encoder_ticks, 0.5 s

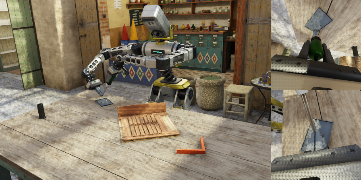R joints 55 77 -75 88 -49 69 -97, 392 -330 63, 0 71 -71, 100 0 0, 2. L joints 86 -4 -85 81 89 -59 -6, 391 -226 189, 0 -59 -81, 100 0 1, 36. Torso joints 360. Base. Camera 1705 1019 677, -75 -59 -30, -60 80 -6
2674,2928,1191,3049,1495,2828,945,2,3025,2000,1086,2971,3055,1374,1981,36,360,0,0,2048

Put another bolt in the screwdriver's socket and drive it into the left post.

2671,2925,1190,3044,1498,2826,938,0,3020,1988,1071,2956,3052,1389,1978,26,365,0,0,2048
